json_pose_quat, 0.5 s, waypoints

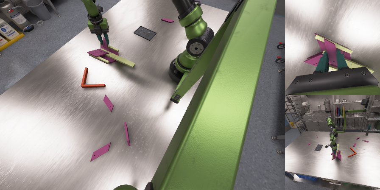R 506 93 829, 0 0 -100, -79 -61 0, 27. Camera 11 450 1282, 21 -34 -92, -85 -52 0
{"arm": {"position": [0.506, 0.093, 0.829], "rotation": [0.000, -0.899, 0.439, 0.000], "gripper": 0.027}}

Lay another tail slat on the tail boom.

{"arm": {"position": [0.508, 0.099, 0.805], "rotation": [0.000, -0.915, 0.403, 0.000], "gripper": 0.019}}
